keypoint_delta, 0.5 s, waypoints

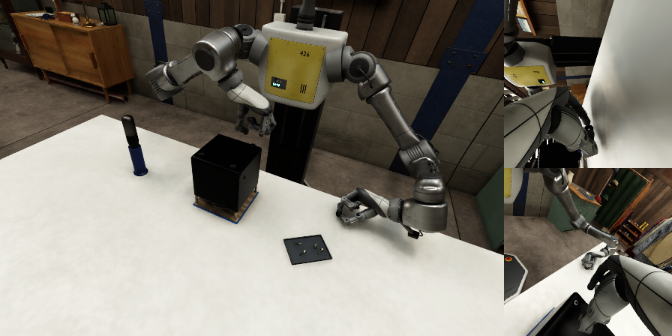R 31 366 620, 0 100 0, 98 0 -18, 15, tips 16 29 122, 18 73 124, 7 47 80, -11 43 71. L 316 585 536, -81 58 -3, 8 6 -99, 3, tips 18 -38 122, 19 -65 124, 7 -48 70, -11 -45 63. Base. Camera 599, 4 62 79, 100 -7 0

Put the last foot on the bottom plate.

R500500500495500501504500499t500500500i500500500m500500500r500500500 L501508500499500505500501496t500498499i500503499m500500500r500501501 B500500500
